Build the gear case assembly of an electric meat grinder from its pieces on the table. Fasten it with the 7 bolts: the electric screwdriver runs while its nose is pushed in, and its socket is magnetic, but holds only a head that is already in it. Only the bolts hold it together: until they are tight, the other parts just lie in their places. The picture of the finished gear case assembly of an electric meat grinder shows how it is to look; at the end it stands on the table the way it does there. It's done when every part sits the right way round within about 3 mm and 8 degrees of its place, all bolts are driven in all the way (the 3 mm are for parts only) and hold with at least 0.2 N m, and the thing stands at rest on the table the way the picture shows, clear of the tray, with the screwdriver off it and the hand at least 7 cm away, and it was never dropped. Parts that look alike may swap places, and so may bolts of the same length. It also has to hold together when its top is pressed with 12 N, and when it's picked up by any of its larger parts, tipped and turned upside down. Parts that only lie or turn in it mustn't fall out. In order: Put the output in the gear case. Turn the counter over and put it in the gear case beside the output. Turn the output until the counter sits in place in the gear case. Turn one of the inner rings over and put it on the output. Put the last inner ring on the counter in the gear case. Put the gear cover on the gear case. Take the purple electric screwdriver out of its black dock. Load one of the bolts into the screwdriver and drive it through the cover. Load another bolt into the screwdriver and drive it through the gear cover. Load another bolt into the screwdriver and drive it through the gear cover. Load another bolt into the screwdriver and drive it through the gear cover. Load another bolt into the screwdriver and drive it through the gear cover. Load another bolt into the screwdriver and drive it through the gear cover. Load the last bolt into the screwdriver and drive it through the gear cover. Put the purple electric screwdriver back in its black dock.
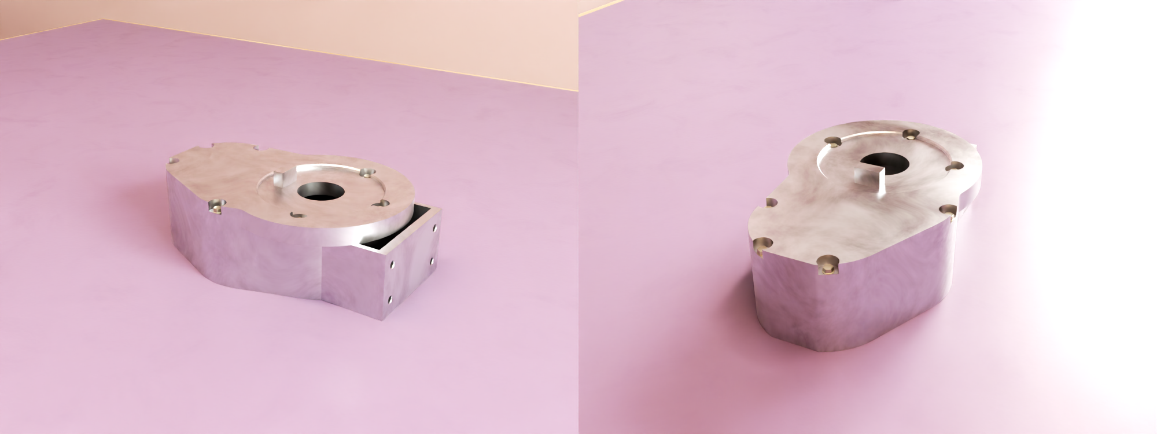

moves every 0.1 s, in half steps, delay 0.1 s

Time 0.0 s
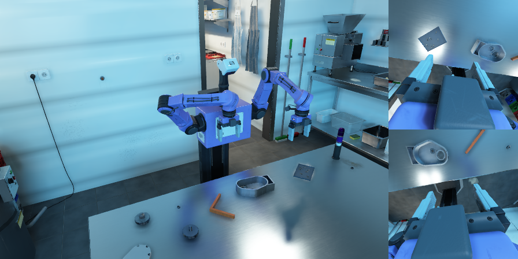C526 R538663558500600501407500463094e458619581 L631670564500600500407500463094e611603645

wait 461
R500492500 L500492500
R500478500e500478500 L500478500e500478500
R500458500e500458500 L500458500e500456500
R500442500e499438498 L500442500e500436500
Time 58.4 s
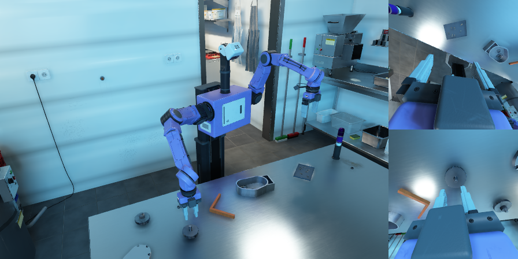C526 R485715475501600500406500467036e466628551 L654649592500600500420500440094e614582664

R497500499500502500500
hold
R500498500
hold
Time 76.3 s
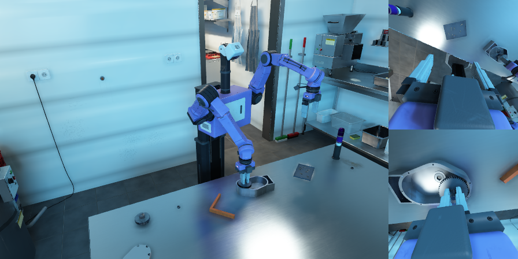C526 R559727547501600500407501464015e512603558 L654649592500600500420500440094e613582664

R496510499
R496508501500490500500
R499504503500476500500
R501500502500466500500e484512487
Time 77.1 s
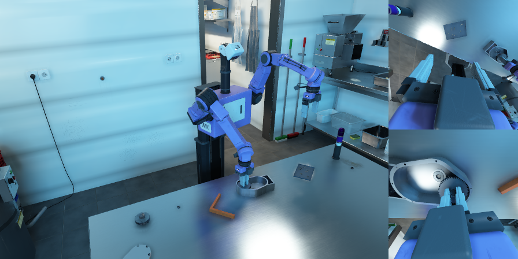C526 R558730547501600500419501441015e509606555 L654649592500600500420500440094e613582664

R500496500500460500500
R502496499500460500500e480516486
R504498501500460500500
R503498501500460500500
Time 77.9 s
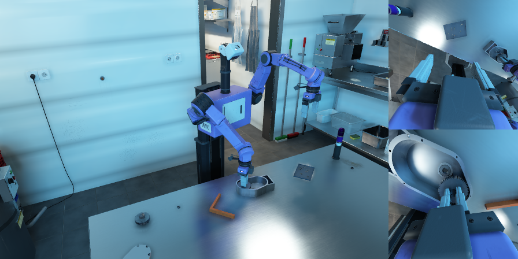C526 R558730548501600501457501410015e504611552 L654649592500600500420500440094e613582664

R498502501
R500506500500506500500e501508496
R500508500500522500500
R500508500500534500500
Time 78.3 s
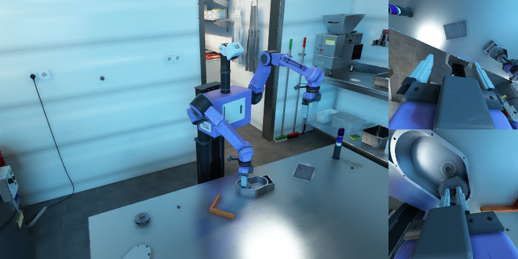C526 R558730548501600501463501407015e503612551 L654649592500600500420499440094e613582664

R500496500500498500500
hold
R500496500
hold
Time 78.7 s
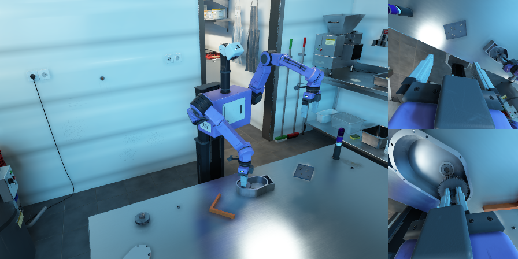C526 R558730548501600501461501408015e503611551 L654649592500600500420500440094e613582664

hold
hold
hold
R500496500500502500500
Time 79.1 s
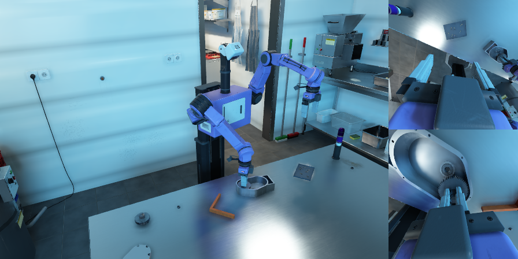C526 R558730548501600501462501408015e503611551 L654649592500600500420500440094e613582664

R500496500500514500500
R500496500500532500500
R500494500500556500500
R500492500500576500500e528476519
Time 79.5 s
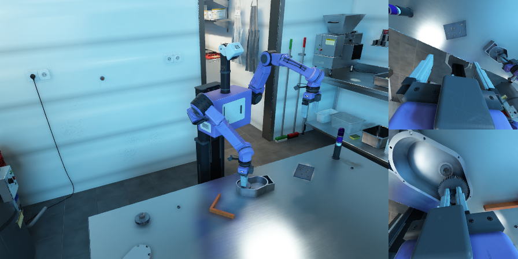C526 R558730547501600501447502415015e505610552 L654649592500600500420500440094e613582664

R500490500498586501500
R498492501498586501500e532474524
R498492501498574501500
R498494501500556500500
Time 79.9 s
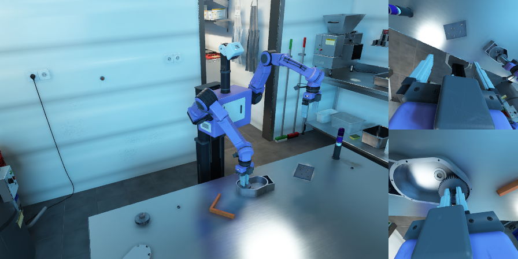C526 R558729547501600500413501450015e511605556 L654649592500600500420500440094e613582664

R500494500500532500500
hold
R501496502500504500500
hold
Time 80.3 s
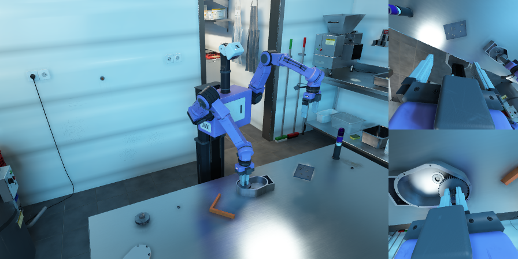C526 R558729547501600500407501463015e513604558 L654649592500600500420500440094e613582664

hold
hold
R500496500
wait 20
R501496502499500503500
R501498502497498503500
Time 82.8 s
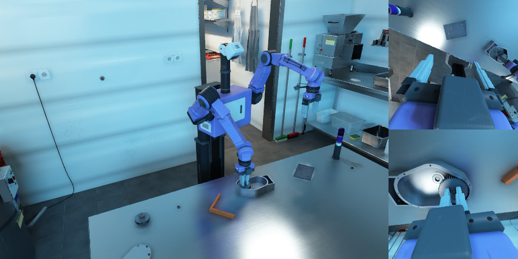C526 R558729547500600500407500463015e513604558 L654649592500600500420500440094e613582664

R499500503497488503500
R499502503498474501500
R499500503500464500500
R500498500500462500500
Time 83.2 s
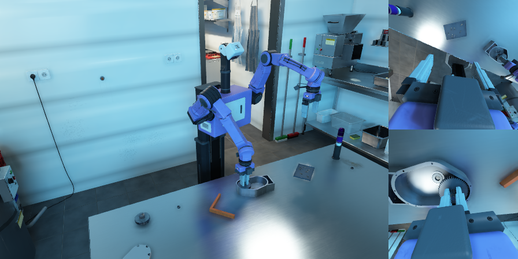C526 R558730547499600498412499452015e514605557 L654649592500600500420500440094e613582664

R500498500500460500500
R502496499500460500500e480514486
R503496501500460500500
R503496501500460500500
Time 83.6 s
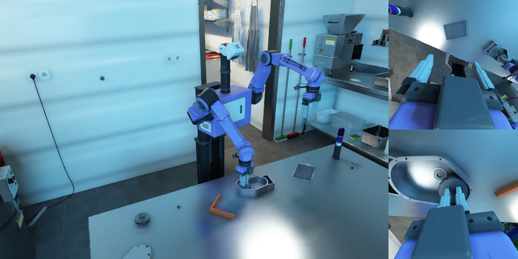C526 R558730547500600498426499432015e511606555 L654649592500600500420500440094e614582664

R501498502500460500500
R499498504500460500500
R497498503500460500500e478514487
R496498501500460500500
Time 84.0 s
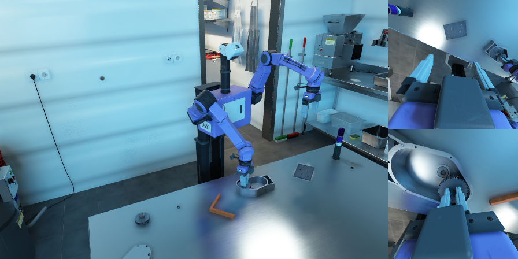C526 R558730548500600498445498417015e508608554 L654649592500600500420500440094e614582664

R497498499500460500500
R497500499501460502500
R500500500500472500500
R501502502500486500500
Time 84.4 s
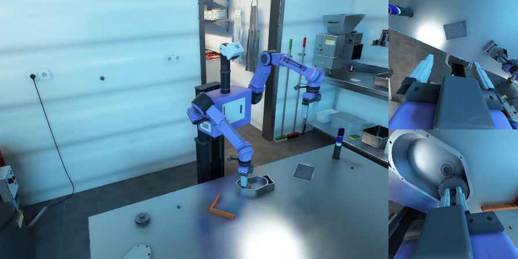C526 R558731547501600498465499406015e505610552 L654649592500600500420500440094e614582664

R501504502500508500500
R501504502500524500500
R501502502500536500500
R500500500500540500500e514494508
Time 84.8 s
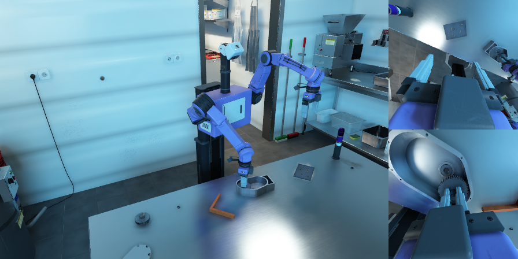C526 R558732547500600498456499410015e507610552 L654649592500600500420500440094e613582664

R500498500500540500500
R498498501500540500500
R500498500500540500500
R500498500500540500500
